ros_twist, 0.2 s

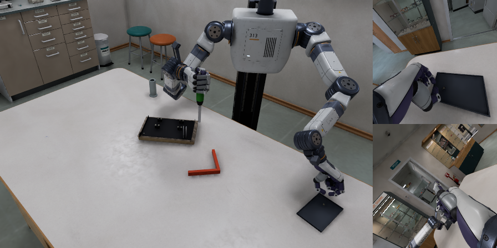R 525 -198 390, 9 99 6, 100 -9 4, 0, tips 54 100 78, 22 35 61, 6 28 62, -11 29 67, -28 40 74. L 719 224 38, 25 -4 -97, -17 -99 0, 1, tips 17 -35 106, 19 -59 108, 6 -44 74, -10 -40 66, -21 -39 59. Base. Camera 1458 -200 856, -80 -10 -59, -12 99 0

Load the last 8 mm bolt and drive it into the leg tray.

right_twist: {linear: {x: 0.000, y: 0.000, z: 0.000}, angular: {x: 0.00, y: 0.00, z: 0.00}}
right_gripper: {position: 0.000}
right_thumb: {thumb_x: 0.000, thumb_y: 0.000, thumb_z: 0.000}
right_index: {index_x: 0.000, index_y: 0.000, index_z: 0.000}
right_middle: {middle_x: 0.000, middle_y: 0.000, middle_z: 0.000}
right_ring: {ring_x: 0.000, ring_y: 0.000, ring_z: 0.000}
right_little: {little_x: 0.000, little_y: 0.000, little_z: 0.000}
left_twist: {linear: {x: 0.016, y: -0.002, z: -0.048}, angular: {x: 0.00, y: 0.00, z: 0.04}}
left_gripper: {position: 0.001}
left_thumb: {thumb_x: 0.000, thumb_y: 0.000, thumb_z: 0.000}
left_index: {index_x: 0.000, index_y: 0.000, index_z: 0.000}
left_middle: {middle_x: 0.000, middle_y: 0.000, middle_z: 0.000}
left_ring: {ring_x: 0.000, ring_y: 0.000, ring_z: 0.000}
left_little: {little_x: 0.000, little_y: 0.000, little_z: 0.000}
cmd_vel: {linear: {x: 0.000, y: 0.000}, angular: {z: 0.00}}
